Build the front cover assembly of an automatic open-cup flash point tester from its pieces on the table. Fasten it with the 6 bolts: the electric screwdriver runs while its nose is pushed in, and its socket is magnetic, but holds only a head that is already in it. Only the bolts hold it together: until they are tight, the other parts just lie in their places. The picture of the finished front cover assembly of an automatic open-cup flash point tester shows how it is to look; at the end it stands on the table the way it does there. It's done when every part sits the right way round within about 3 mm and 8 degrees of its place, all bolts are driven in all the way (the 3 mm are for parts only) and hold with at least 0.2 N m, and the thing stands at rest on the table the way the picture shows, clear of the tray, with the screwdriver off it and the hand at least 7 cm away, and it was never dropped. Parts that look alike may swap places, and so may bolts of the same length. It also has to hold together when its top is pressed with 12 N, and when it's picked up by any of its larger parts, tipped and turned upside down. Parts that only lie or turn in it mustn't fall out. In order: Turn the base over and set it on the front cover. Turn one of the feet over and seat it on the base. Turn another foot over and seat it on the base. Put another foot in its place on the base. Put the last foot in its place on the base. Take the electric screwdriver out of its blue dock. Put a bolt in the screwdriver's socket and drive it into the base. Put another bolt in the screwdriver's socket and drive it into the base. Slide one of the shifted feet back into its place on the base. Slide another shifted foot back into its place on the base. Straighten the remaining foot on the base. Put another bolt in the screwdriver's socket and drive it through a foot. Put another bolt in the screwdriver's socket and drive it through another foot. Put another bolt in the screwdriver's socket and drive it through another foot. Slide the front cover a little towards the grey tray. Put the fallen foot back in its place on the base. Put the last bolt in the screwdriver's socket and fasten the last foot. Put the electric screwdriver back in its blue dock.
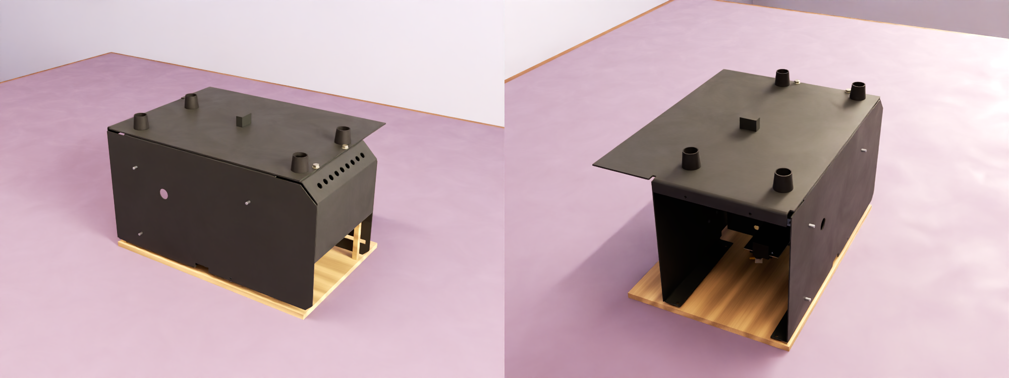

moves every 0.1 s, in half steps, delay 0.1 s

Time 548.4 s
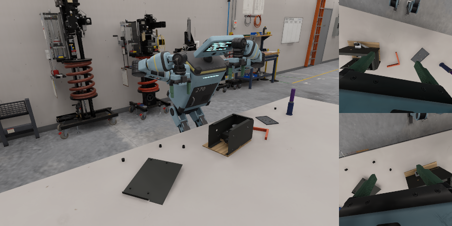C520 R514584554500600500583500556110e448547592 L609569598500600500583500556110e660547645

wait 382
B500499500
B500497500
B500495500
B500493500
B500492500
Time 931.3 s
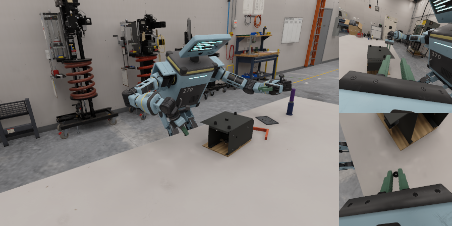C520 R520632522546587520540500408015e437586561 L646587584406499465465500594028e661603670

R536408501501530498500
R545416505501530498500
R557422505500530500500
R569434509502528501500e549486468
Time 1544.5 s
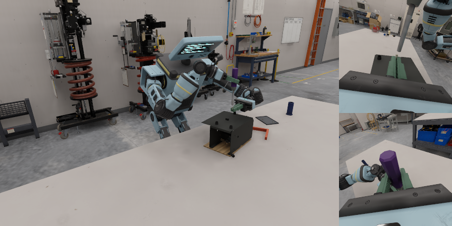C520 R589559525593538497497500400027e489598533 L584599525419514443442500582002e634605633

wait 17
R500502500
R502506501
R502508501
R500506500
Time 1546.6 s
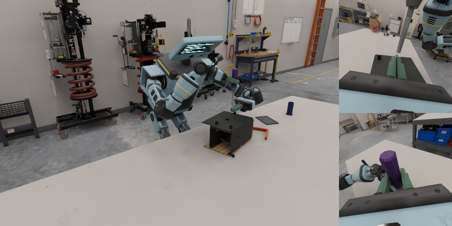C520 R590560526593538497497500400027e489598533 L584599525419514443442500582002e634605632

R498506499
R498504499
R500504500
R500502500
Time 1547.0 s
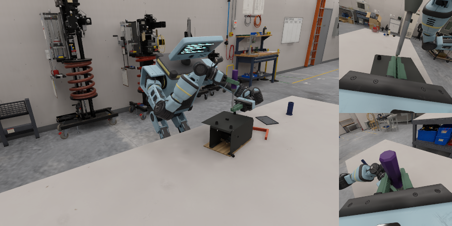C520 R589561525593538497497500400027e489599533 L584599525419514443442500582002e634605632

R500502500
R498502499
R500504500 L500498500
R500498500 L500498500
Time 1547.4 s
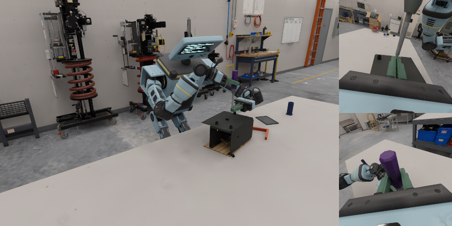C520 R589562525593537497497500400027e489600533 L584600525419514443442500582002e634605632

hold
hold
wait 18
R502502501
hold
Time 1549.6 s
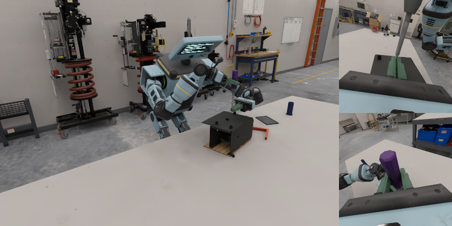C520 R590562525593538497497500400027e489600533 L584599525419514443442500582002e633605632

R499502502
hold
hold
R498500499 L500498500
hold
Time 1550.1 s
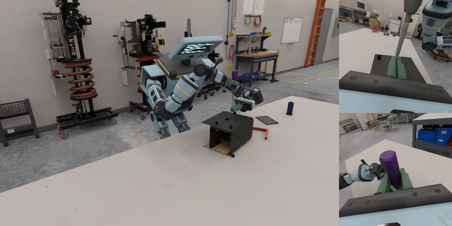C520 R589562525593537497497500400027e488600533 L584600525419514443442500582002e634605632

R499502497
hold
R501500498
R502500501
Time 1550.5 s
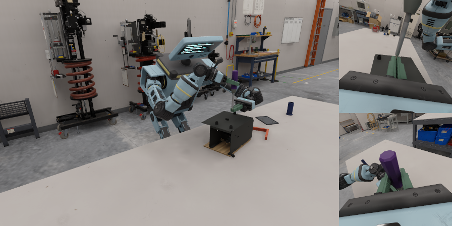C520 R589562525593537497497500400027e488600533 L584600525419514443442500582002e633605632

R502500504
hold
R499500504
R498500503
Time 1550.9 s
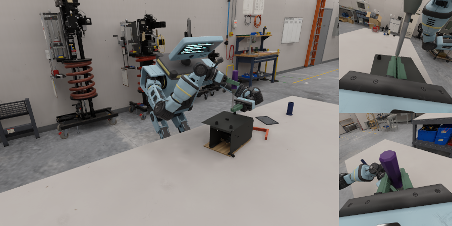C520 R590562525593538497496500400027e489600533 L584600525419514443442500582002e634605633

R496500502
R497500498
R498500496
hold
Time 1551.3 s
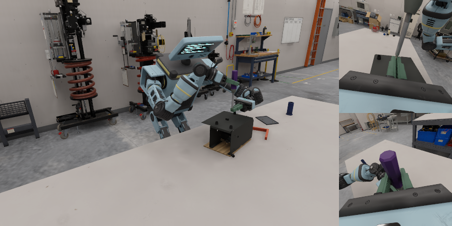C520 R589562525593537497497499400027e488600533 L584599525419514443442500582002e634605632

R501500498
R502500501
hold
hold
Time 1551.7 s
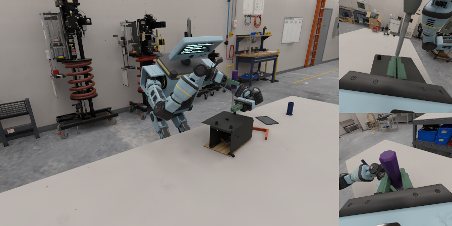C520 R589562525593537497497500400027e488600533 L584599525419514443442500582002e633605632

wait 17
R500502500
R502506501
R502510501
R502512501
R502512501
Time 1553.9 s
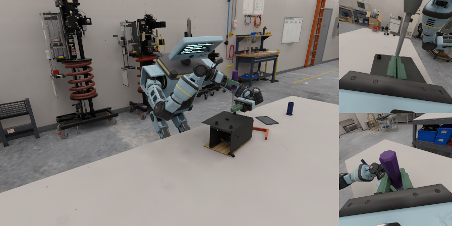C520 R590563525593537497497500400027e488600533 L584600525419514443442500582002e634605633

R503512502
hold
R502510501
hold
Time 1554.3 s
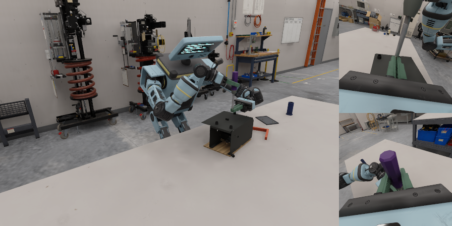C520 R590564525593537497497500400027e488601533 L584600525419515443442500582002e634605632

hold
R502506501
hold
R502502501
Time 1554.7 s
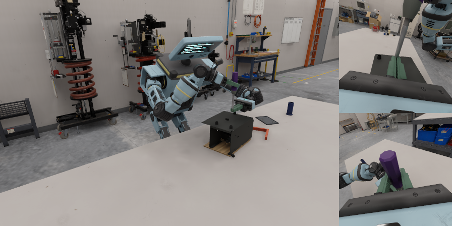C520 R590564525593537497497500400027e488601533 L584600525419515443442500582002e634605632

R501498498
R500496500
R500498500
hold
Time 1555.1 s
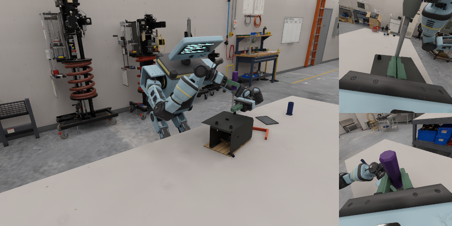C520 R590563525593538497497500400027e488600533 L584599525419514443442500582002e634605632

hold
hold
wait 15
L500500500500500500514
L500500500500500500512
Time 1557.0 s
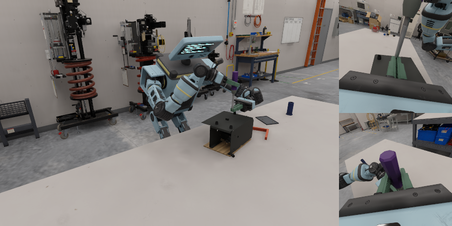C520 R590563525593538497497500400027e488600533 L584599525419514443442500582002e634605632

hold
hold
hold
hold
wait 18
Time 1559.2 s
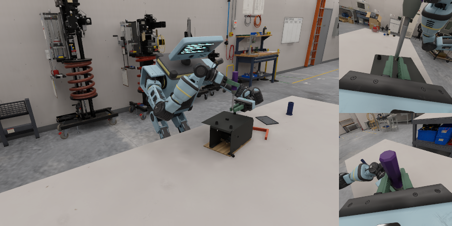C520 R590563525593538497497500400027e488601533 L584599525419514443442500582014e633605632

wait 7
R495496494
R487496486
R480500469
R477508452
R482516441
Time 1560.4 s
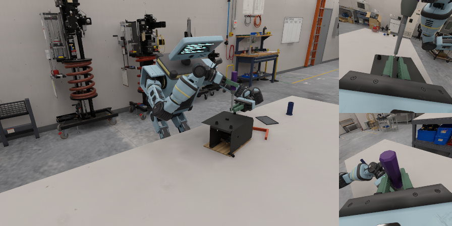C520 R587563522593538497497500400027e486600533 L584599525419514443442500582014e633605632

R487522438
R489526442
R490530447
R493532461
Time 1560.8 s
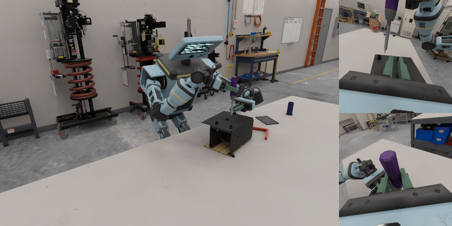C520 R584568509593538497497500400027e482601532 L584599525419514443442500582014e633605632

R495532475
R499524487
R501512496
R500504500
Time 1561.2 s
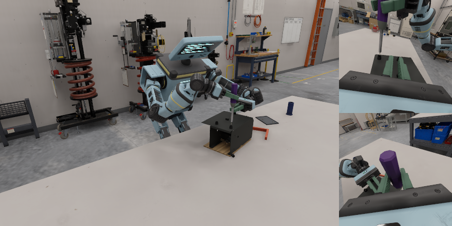C520 R583574503593538497497500400027e481604533 L584599525419514443442500582014e634605632

hold
hold
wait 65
R500500500
R500504500
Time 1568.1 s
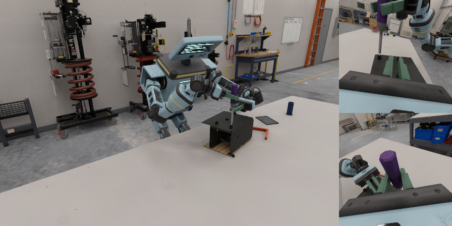C520 R583575502593538497497500400027e481604533 L584599525419514443442500582014e633605632

R499506502
R497506501
R497506501
R498506499
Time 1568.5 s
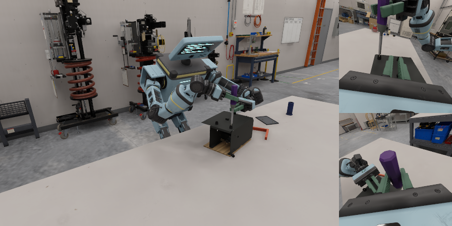C520 R583576503593538497497500400027e480605533 L584599525419514443442500582014e633605632

R501506498
R501504498
R500504500
R499502502
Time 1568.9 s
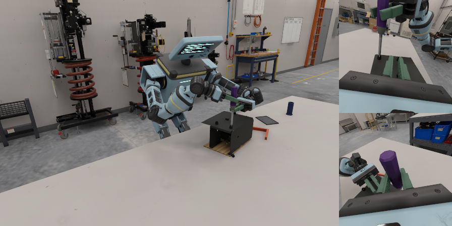C520 R583578502593538497497500400027e480606533 L584599525419514443442500582014e633605632

R499502502
R500504500
R498504499
R500500500
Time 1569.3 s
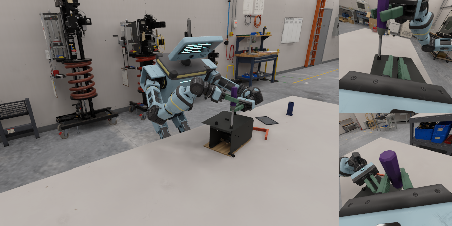C520 R583578502593537497497500400027e479606534 L584599525419514443442500582014e633605632

hold
hold
hold
hold
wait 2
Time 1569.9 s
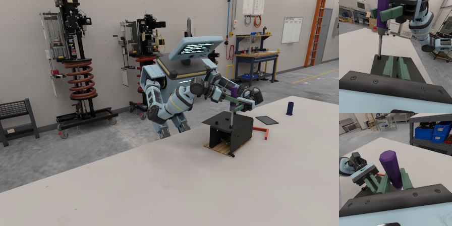C520 R583578502593538497497500400027e479606534 L584599525419514443442500582014e633605632

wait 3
R500498500
R500496500
R498494499
hold
hold
R498502499
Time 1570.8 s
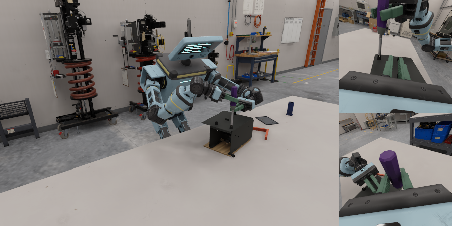C520 R583578502593538497497500400027e480606533 L584599525419514443442500582014e633605632

R500508500
R500508500
R499508502
R499504502
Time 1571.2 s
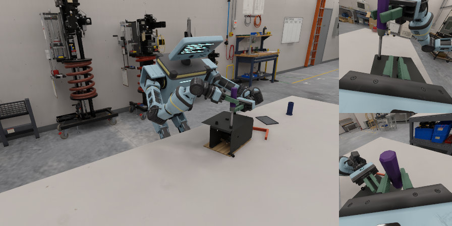C520 R583579502593538497497500400027e479606534 L584599525419514443442500582014e633605632

R500502500
hold
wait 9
R499500502
R501504503
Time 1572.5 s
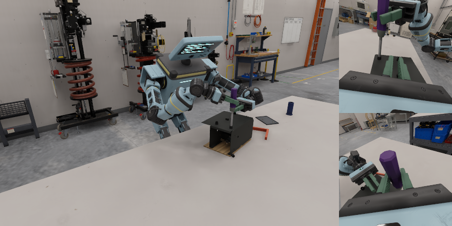C520 R583580502593538497497500400027e479607534 L584599525419514443442500582014e633605632

R499504502
R498504499
R499504497
R502504497
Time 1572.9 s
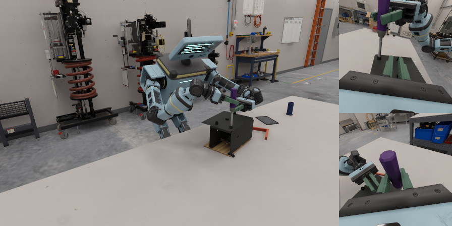C520 R583580502593537497497500400027e479607534 L584599525419514443442500582014e633605632

R503504499
R503502502
R501502503
R497502501
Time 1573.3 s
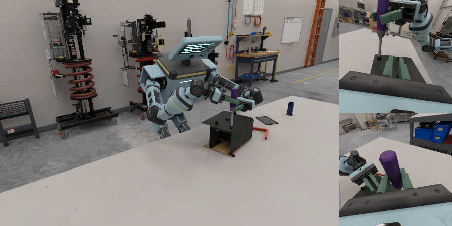C520 R583580503593538497497500400027e479607534 L584599525419514443442500582014e633605632

R497500498
R501500496
R504500498
R503500502
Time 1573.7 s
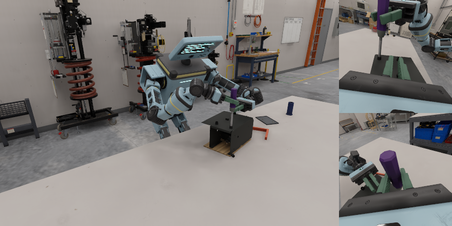C520 R583580502593538497497500400027e479607534 L584599525419514443442500582014e633605632

hold
R500500500
R498500499
hold
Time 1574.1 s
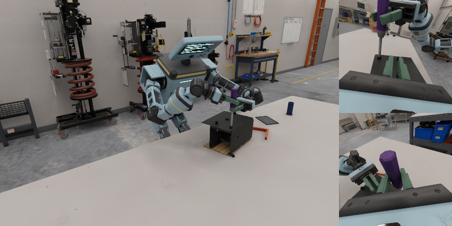C520 R583580502592538497497500400027e479607534 L584599525419514443442500582014e633605632

hold
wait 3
Re470474484
hold
hold
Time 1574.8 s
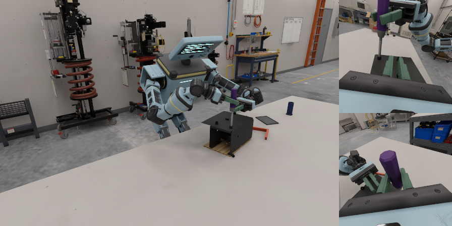C520 R583580502593538497497500400027e476605533 L584599525419514443442500582014e634606632

hold
hold
R500502500
R500506500
hold
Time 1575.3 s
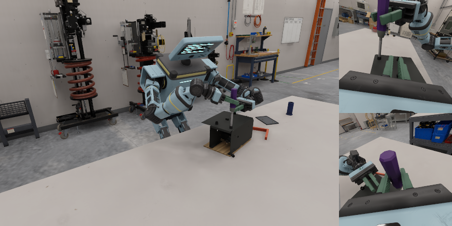C520 R583580502593538497497500400027e475604532 L584599525419514443442500582014e634606632

R502508501
R502508501
hold
R501510498
hold
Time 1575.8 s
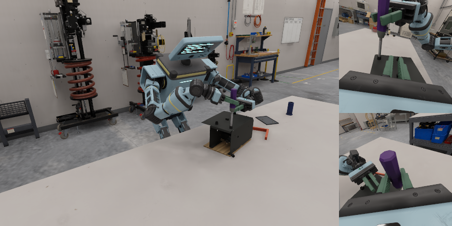C520 R583581502593537496497499400027e475604532 L584599525419514443442500582014e634606632

hold
hold
hold
hold
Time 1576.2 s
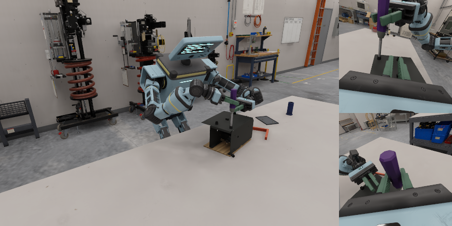C520 R583581502593537497497500400027e475604532 L584599525419514443442500582014e634606632

R503510499
hold
hold
hold
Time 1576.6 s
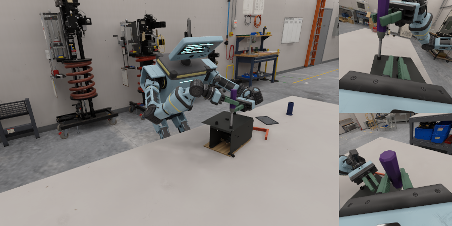C520 R583581502593537497497500400027e475604532 L584599525419514443442500582014e634606632

hold
hold
hold
R502510501
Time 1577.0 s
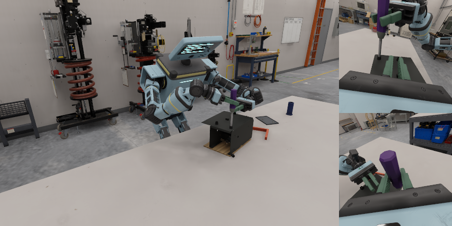C520 R583581502593537497497500400027e475604532 L584599525419514443442500582014e634606632

hold
hold
R503508499
hold
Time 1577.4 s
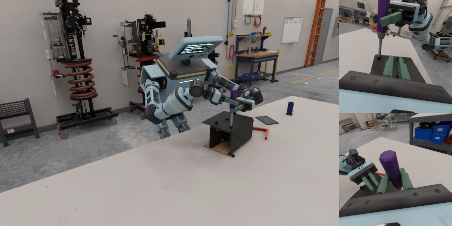C520 R583581502593537496497499400027e474605532 L584599525419514443442500582014e634606632

hold
R503510499
hold
hold
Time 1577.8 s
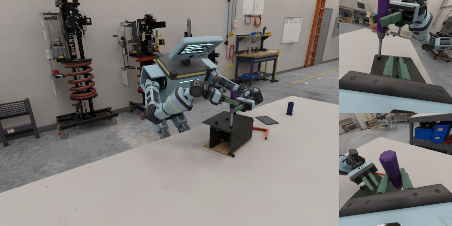C520 R583582502593537497497499400027e474605532 L584599525419514443442500582014e634606632

hold
hold
hold
hold
